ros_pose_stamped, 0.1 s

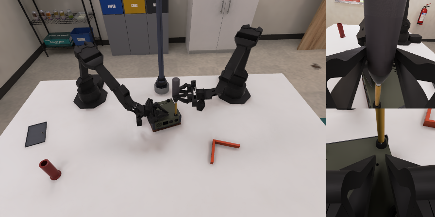R 310 20 90, -16 85 -51, 98 18 0, 14. L 305 65 224, -9 -99 -13, -100 8 2, 35. Camera 974 6 810, -70 0 -71, 2 100 -2
right_pose: {position: {x: 0.3103, y: 0.0205, z: 0.0901}, orientation: {x: -0.554, y: -0.668, z: -0.317, w: 0.382}}
right_gripper: {position: 0.0137}
left_pose: {position: {x: 0.3052, y: 0.0654, z: 0.2242}, orientation: {x: 0.512, y: -0.549, z: 0.442, w: 0.491}}
left_gripper: {position: 0.0345}

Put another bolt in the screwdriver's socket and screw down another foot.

right_pose: {position: {x: 0.3103, y: 0.0205, z: 0.0901}, orientation: {x: -0.555, y: -0.668, z: -0.316, w: 0.383}}
right_gripper: {position: 0.0139}
left_gripper: {position: 0.0245}
